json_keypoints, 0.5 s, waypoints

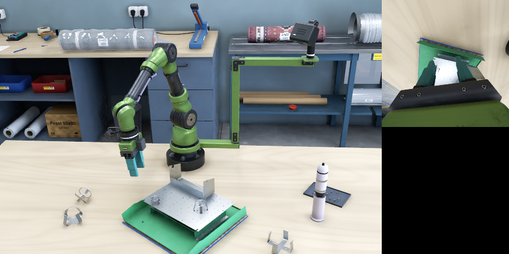R 348 -120 169, 2 11 -99, -99 15 0, 49. Camera 1553 246 907, -90 -13 -42, -12 99 -4
{"arm": {"points": [346.1, -133.5, 288.4, 382.2, -124.9, 169.1, 313.8, -114.7, 169.2]}}

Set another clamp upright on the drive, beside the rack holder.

{"arm": {"points": [293.3, -235.8, 262.4, 353.8, -239.8, 150.2, 296.3, -175.4, 150.1]}}
